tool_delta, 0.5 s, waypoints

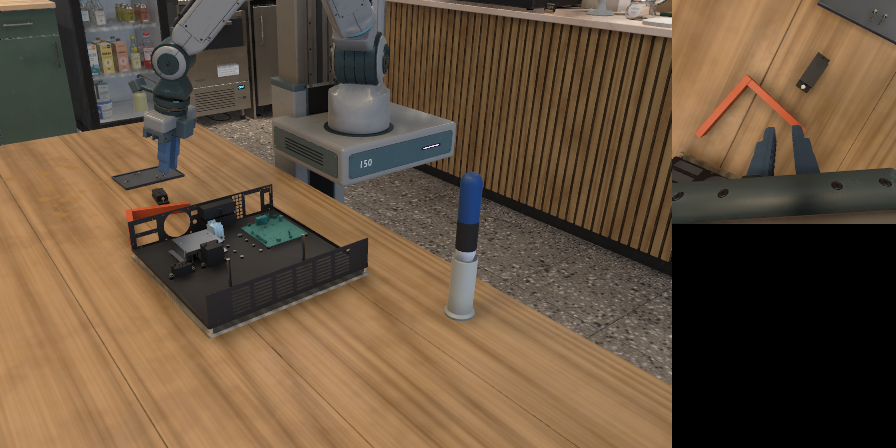R -344 431 1174, -19 98 10, 37 -2 93, 17. Base. Camera 1304, 0 43 90, 100 0 0

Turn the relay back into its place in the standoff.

R469479483513496433500 B500500500
